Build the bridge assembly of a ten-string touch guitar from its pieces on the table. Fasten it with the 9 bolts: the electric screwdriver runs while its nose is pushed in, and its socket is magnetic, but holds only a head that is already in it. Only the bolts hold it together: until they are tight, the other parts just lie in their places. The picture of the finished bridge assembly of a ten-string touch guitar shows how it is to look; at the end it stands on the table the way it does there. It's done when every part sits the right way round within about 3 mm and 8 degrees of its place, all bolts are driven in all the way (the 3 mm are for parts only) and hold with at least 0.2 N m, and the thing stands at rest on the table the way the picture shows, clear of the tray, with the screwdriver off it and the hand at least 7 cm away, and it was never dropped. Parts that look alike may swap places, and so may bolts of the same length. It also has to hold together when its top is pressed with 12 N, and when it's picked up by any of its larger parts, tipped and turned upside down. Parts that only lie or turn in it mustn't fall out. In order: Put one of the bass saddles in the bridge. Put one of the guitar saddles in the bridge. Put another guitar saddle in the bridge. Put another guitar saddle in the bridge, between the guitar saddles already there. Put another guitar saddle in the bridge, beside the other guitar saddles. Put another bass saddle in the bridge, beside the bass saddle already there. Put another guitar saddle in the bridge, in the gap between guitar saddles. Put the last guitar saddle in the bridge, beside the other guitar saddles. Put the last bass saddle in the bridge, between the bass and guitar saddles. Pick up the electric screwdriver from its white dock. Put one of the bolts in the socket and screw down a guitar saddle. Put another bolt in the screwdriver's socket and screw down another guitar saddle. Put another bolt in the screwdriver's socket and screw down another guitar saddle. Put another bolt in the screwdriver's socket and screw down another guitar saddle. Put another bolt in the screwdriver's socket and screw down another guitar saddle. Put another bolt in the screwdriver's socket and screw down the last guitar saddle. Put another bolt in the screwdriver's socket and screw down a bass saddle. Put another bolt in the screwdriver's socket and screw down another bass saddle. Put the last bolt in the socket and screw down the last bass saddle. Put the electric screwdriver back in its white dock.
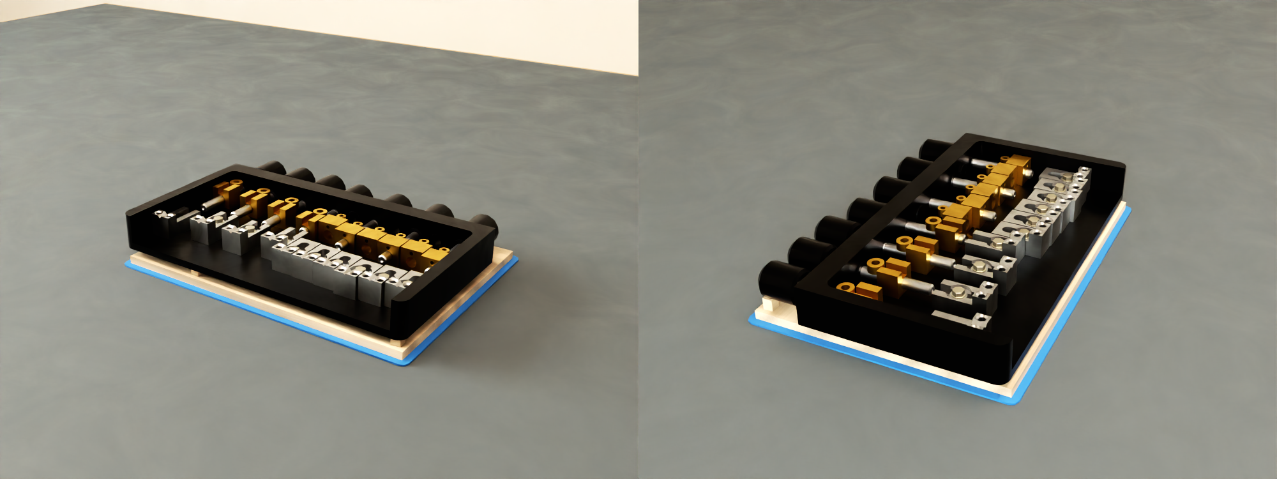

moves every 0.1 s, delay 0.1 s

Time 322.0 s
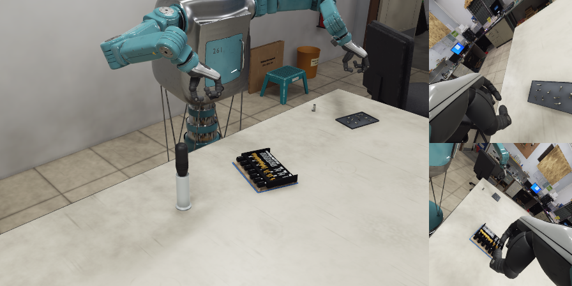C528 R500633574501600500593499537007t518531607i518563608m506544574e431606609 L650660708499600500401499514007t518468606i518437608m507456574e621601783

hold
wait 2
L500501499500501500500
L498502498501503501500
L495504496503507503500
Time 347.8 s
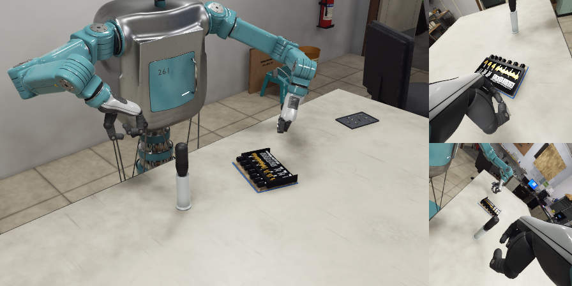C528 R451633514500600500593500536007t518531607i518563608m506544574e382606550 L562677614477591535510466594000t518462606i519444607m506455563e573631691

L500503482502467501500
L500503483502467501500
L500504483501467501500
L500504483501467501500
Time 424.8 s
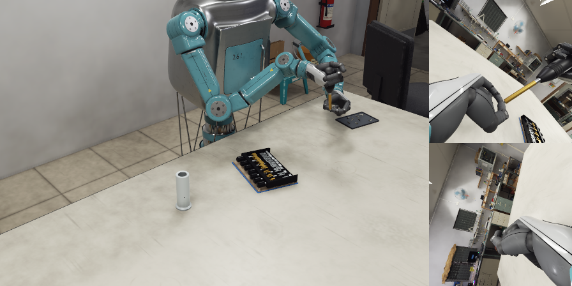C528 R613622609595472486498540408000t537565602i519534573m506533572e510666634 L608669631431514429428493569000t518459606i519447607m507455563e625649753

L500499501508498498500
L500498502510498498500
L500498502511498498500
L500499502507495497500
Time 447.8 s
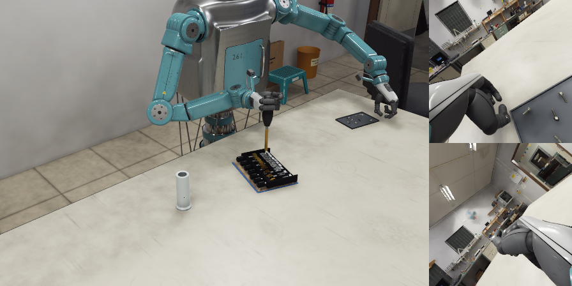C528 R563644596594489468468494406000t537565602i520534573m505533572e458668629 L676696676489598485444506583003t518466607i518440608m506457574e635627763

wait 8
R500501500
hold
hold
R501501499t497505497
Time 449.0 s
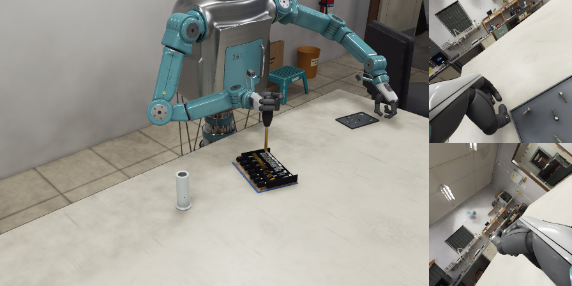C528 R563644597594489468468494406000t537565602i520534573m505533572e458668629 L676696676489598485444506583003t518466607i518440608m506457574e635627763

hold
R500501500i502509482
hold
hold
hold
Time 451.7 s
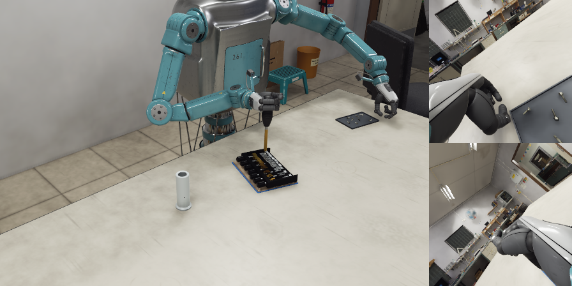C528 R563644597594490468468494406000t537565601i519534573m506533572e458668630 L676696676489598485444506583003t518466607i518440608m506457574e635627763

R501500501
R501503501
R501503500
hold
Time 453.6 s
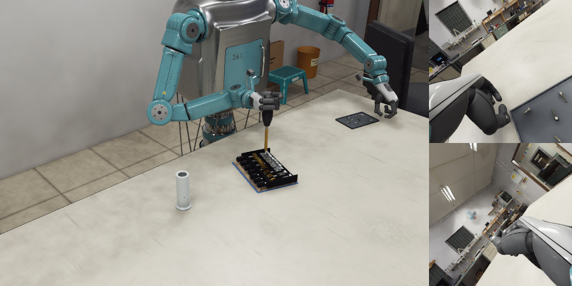C528 R563644597594489468468493406000t537565601i520534573m505533572e458668629 L676696676489598485444506583003t518466607i518440608m506457574e635627763

hold
R501502500
hold
R500501500
hold
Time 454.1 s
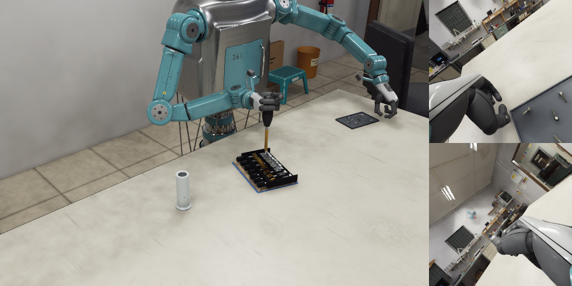C528 R563644597594489468468493406000t537565602i520534573m506533572e458668629 L676696676489598485444506583003t518466607i518440608m506457574e635627763

hold
Rt497505498
Ri502510483
hold
R500499500
R499497501
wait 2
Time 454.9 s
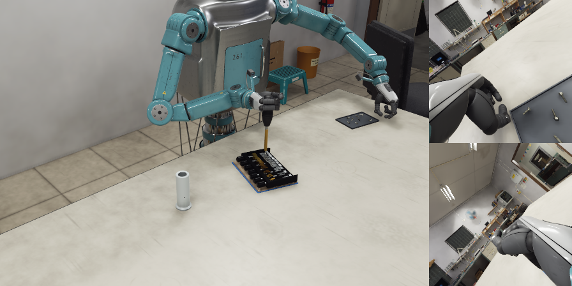C528 R563644597594489468468494406000t537565602i519534573m505533572e458668629 L676696676489598485444506583003t518466607i518440608m506457574e635627763

R500501500
R500503500t497505497
R500502500
hold
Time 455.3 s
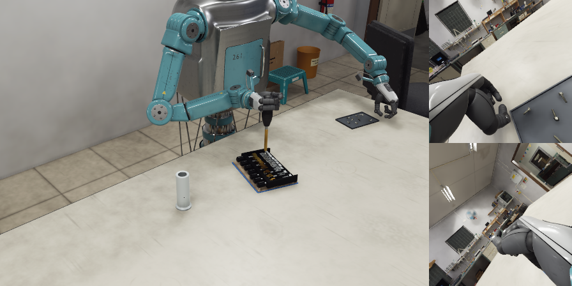C528 R563644597594489468468493406000t537565602i519534573m505533572e458668630 L676696676489598485444506583003t518466607i518440608m506457574e635627763

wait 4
Ri502509482
Rt497504497
hold
hold
R500499500
R500498500
R499497499
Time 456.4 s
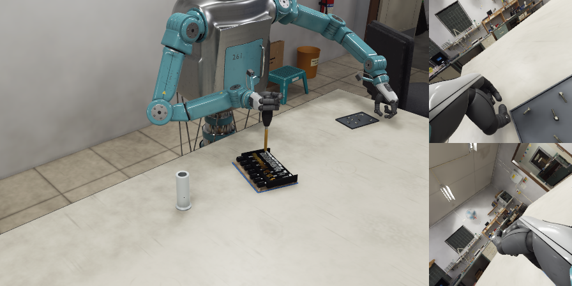C528 R563644597594490468468494406000t537566601i519534573m505533572e458668630 L676696676489598485444506583003t518466607i518440608m506457574e635627763

R499498499
R499501499
R500502499
Rt497503499
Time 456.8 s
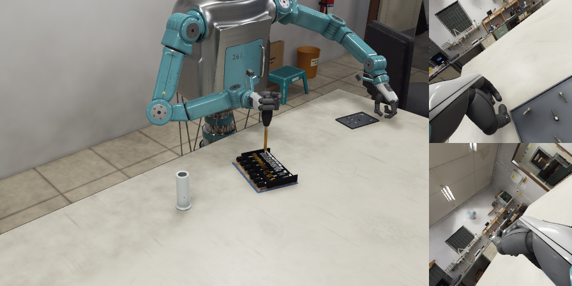C528 R563644597594489468468494406000t537566601i519534573m505533572e457668629 L676696676489598485444506583003t518466607i518440608m506457574e635627763

R500501500
hold
hold
hold
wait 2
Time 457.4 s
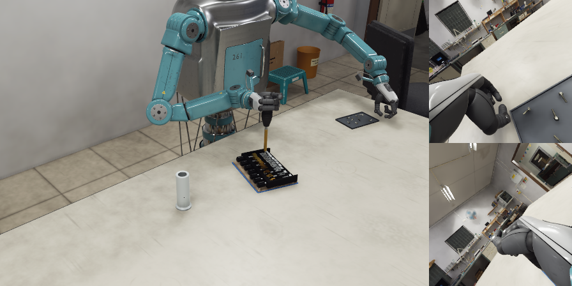C528 R563644597594489468468494406000t537565601i519534573m505533572e457668629 L676696676489598485444506583003t518466607i518440608m506457574e635627763

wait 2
R500500500
R499498500
R499496500
R499496499
R500498498
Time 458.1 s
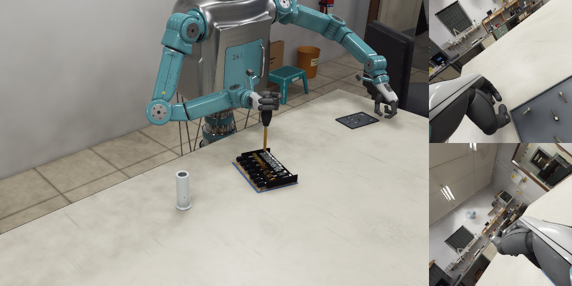C528 R562644597594489468468494406000t536565601i519534573m505533572e457668629 L676696676489598485444506583003t518466607i518440608m506457574e635627763

R501502498
R501503499
hold
hold
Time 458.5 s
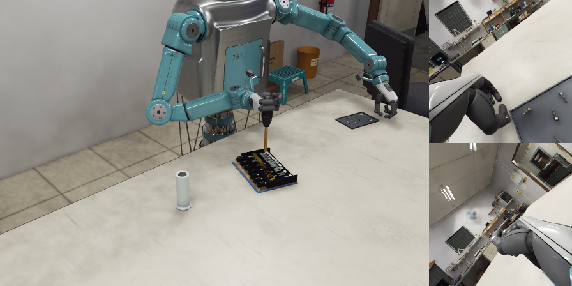C528 R563644596594489468468493406000t536565601i519534573m505533572e457668629 L676696676489598485444506583003t518466607i518440608m506457574e635627763

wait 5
Rt498504498
hold
hold
R500498501
R500497502e500499497
R499497502
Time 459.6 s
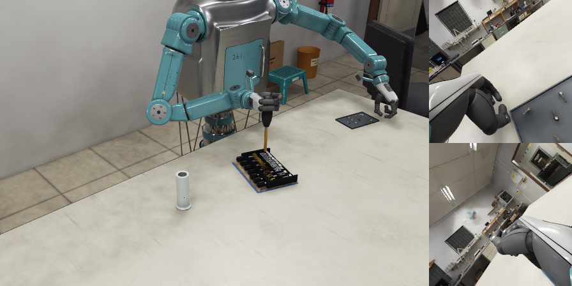C528 R563644596594489468468493406000t537565602i519534573m505533572e457668629 L676696676489598485444506583003t518466607i518440608m506457574e635627763

R499498502
R500501502i503510483
R501503501
hold
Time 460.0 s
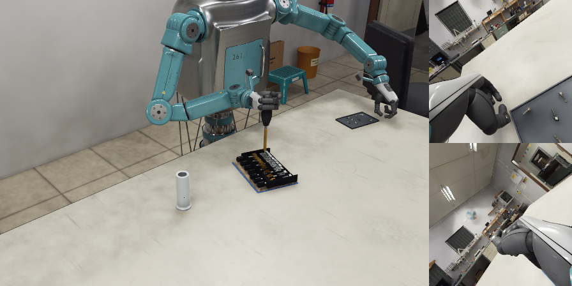C528 R562644597594489468468494406000t537565602i519534573m505533572e457667629 L676696676489598485444506583003t518466607i518440608m506457574e635627763

R500501500
hold
hold
hold
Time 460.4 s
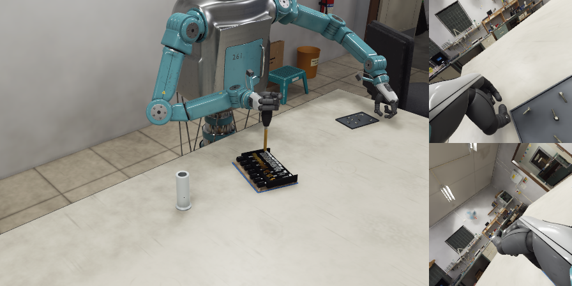C528 R562644597594489468468493406000t537565601i520534573m506533572e457667629 L676696676489598485444506583003t518466607i518440608m506457574e635627763

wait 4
R500500500
R500498500
R500496500
R499496499
R499498499
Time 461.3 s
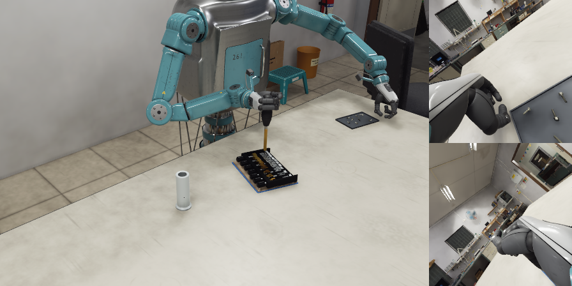C528 R562644597594489468468494406000t537565601i520534573m506533572e457668629 L676696676489598485444506583003t518466607i518440608m506457574e635627763

R500502499
R501503499i502510483
hold
R500501500
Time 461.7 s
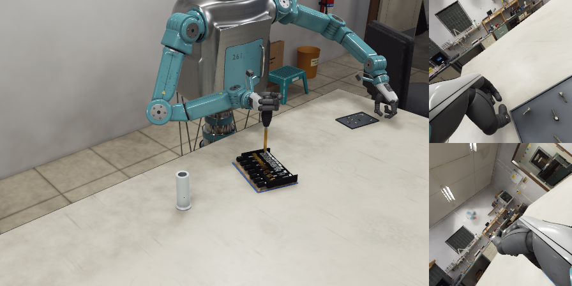C528 R562644597594489468468493406000t537565601i520534573m506533572e457667629 L676696676489598485444506583003t518466607i518440608m506457574e635627763

hold
hold
hold
Rt497504498
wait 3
R500500500
R500497500
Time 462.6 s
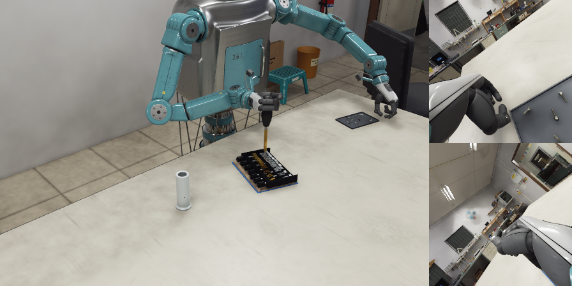C528 R562644597594490468468494406000t537565602i520534573m506533572e457667629 L676696676489598485444506583003t518466607i518440608m506457574e635627763

R500496500
R501496499
R501499499
R501502500
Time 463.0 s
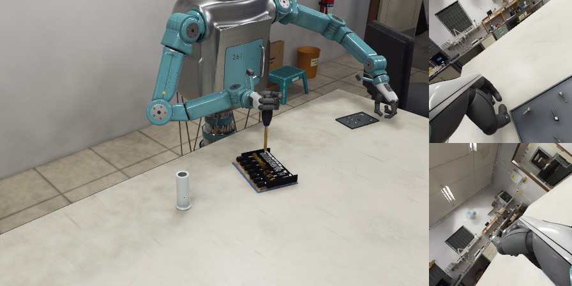C528 R563643596594489468468494406000t537565602i519534573m505533572e458668629 L676696676489598485444506583003t518466607i518440608m506457574e635627763

R501503500
R501502500
hold
R500501500t497505498
hold
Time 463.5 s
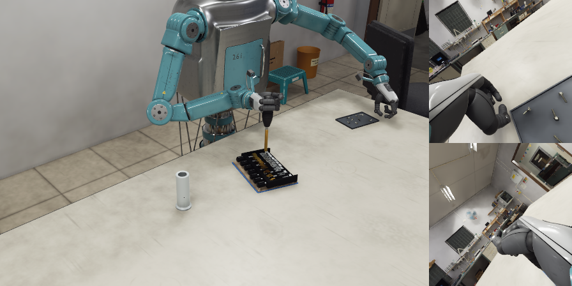C528 R563644596594489468468493406000t537565602i519534573m505533572e458668629 L676696676489598485444506583003t518466607i518440608m506457574e635627763

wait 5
R500500500
R500497500
R499494501
R498488502
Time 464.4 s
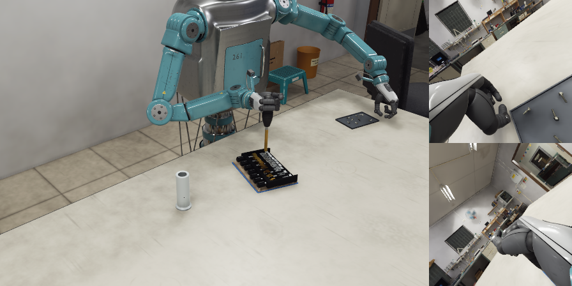C528 R563644596594490468468494406000t537565602i519534573m505533572e458668629 L676696676489598485444506583003t518466607i518440608m506457574e635627763

R498488503
R499492502
Ri502509482
hold
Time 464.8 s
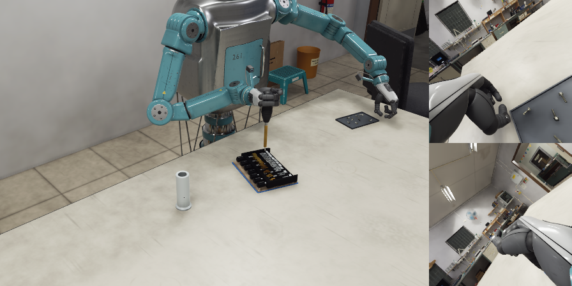C528 R562640597594489468468493406000t537565602i519534573m505533572e458668629 L676696676489598485444506583003t518466607i518440608m506457574e635627763

hold
Rt497504497
hold
hold
hold
hold
hold
hold
hold
hold
Ri503510483
hold
hold
hold
hold
hold
Rt497503499
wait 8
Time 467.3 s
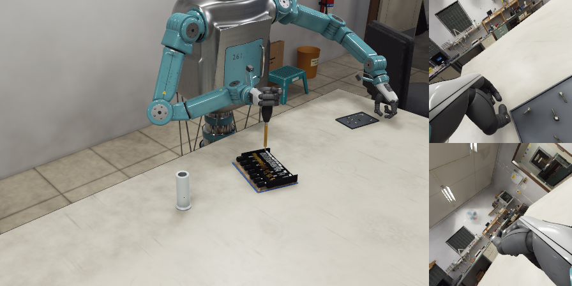C528 R562640597594489468468493406000t536565602i520534573m505533572e458668629 L676696676489598485444506583003t518466607i518440608m506457574e635627763

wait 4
Rt498504498 L494495496501501500500
R501499500 L486488489501502500500
R500499499e501499496 L477481481501504499500
R500498499 L469478475502506499500
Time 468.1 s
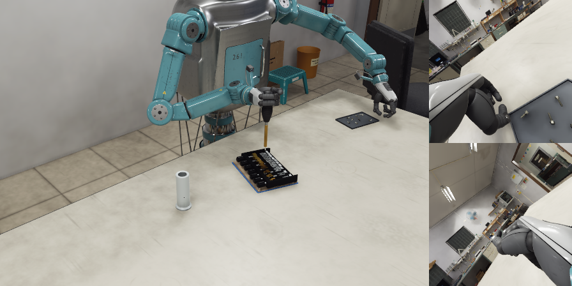C528 R562640597594489468468493406000t537565602i520534573m505533572e458668629 L674695675489598486445506583003t518466607i518440608m506457574e635627763

R500498499 L464478472502506499500
R501498499 L462480472501506499500e504501487
R501498500 L461484471501506499500
L461488470502506499500
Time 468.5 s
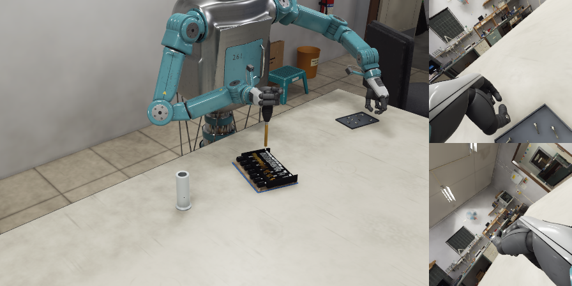C528 R563640597594489468468494406000t537565602i520534573m505533572e459668628 L659685663490599489453505588003t518466607i518440608m506457574e637627759

R500498500501500502500 L460490470502506498500
L461490471501507498500
R500498500500500501500 L461492471501507499500
R500498500 L461493469502506499500
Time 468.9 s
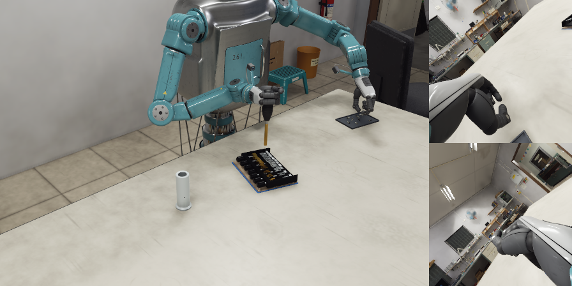C528 R563639597594490468468494406000t537565602i520534573m505533572e459668628 L644680652492599492460504592003t518466607i518440608m506457574e637631749

R500498499 L461495469502506498500e497508463
R500498499 L461495470501506498500
R500498500 L460496470501506498500
L460498469501506498500
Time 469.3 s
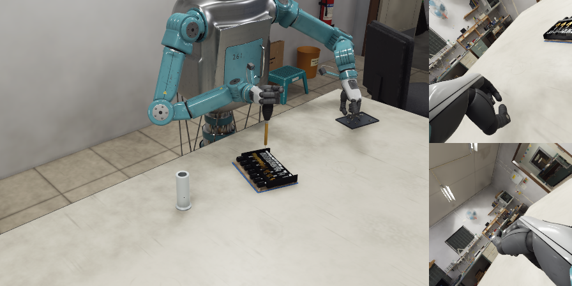C528 R563638596594490468467494406000t537565602i520534573m505533572e459667628 L628678639493600495469502595003t518466607i518440608m506457574e636635734

R501498499 L459499469501506498500
L458499470501506499500
R500498500t497505497 L458500470501506499500e484503459
L459503469501506498500
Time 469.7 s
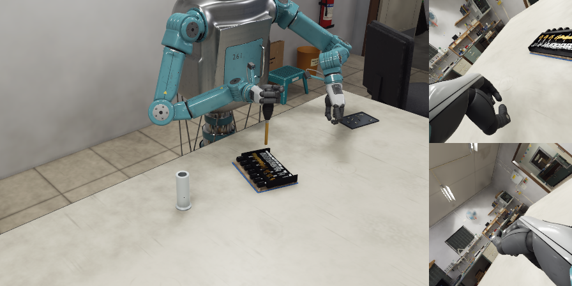C528 R563638596594490468467494406000t537565602i520534573m505533572e460667628 L608677624496600498478501598003t518466607i518440608m506457574e630639717

R500498500 L460506469501506498500
L460507469501506498500
R499499500501500500500 L466506474500505498500
L474505480500504498500
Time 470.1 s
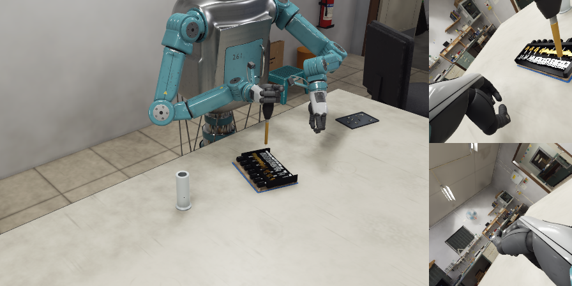C528 R563637596594490468467493406000t537565601i520534573m505533572e460667627 L591679611498600500487499599003t518466607i518440608m506457574e621640700

Rt497504498i502510483 L485503488
L494502496499501500500
hold
hold
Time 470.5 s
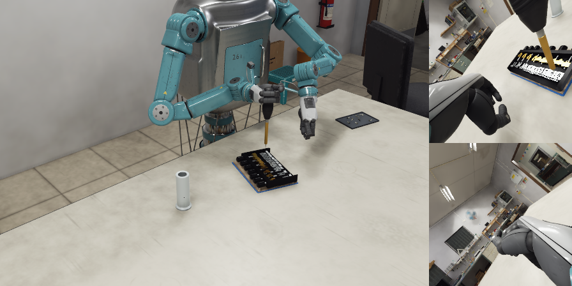C528 R563637596594490468467494406000t537565601i519534573m505533572e460667628 L583680605500600500491500600003t518466607i518440608m506457574e615641693

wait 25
Rt497503499
Ri503509483
hold
hold
hold
hold
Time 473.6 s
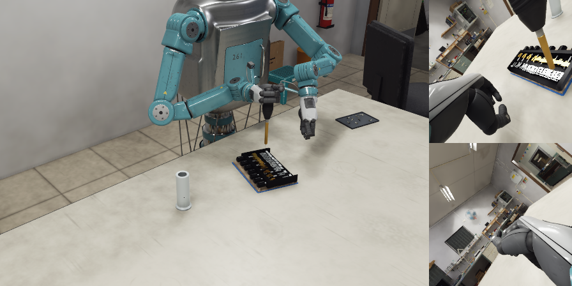C528 R563637596594490468467494406000t537565602i520534573m505533572e460667628 L583681606500600500491500600003t518466607i518440608m506457574e615641694

Rt497504498
hold
hold
hold
hold
hold
hold
Rt498504497
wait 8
Rt497504499
R500499500
Ri502510483
hold
hold
hold
hold
hold
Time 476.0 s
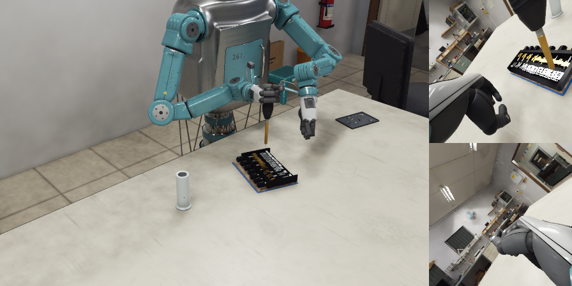C528 R563637596594490468467494406000t537565602i519534573m505533572e460667628 L583681606500600500491500600003t518466607i518440608m506457574e615641694

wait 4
Rt497504497
R500501500 L508497506500499501500
R500502500 L518495513500497501500e515497514
R500504501t497504498 L528493522500496501500
R499505501 L535492527499495502500
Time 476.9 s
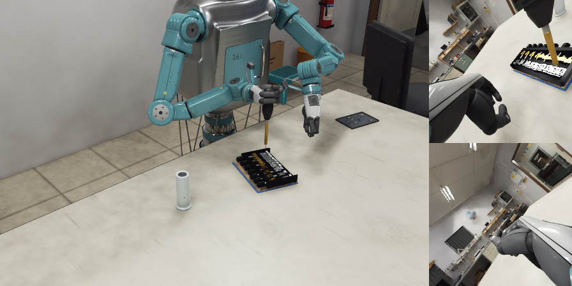C528 R563638596594490468467494406000t537566601i519534573m505533572e459667628 L588679609499600500488500599003t518466607i518440608m506457574e618640697

R499505501 L539493530499494502500
R500505501499500500500 L540496531499494502500
R500505501 L540498531499494502500
R500503500 L540498531499494502500e518492540
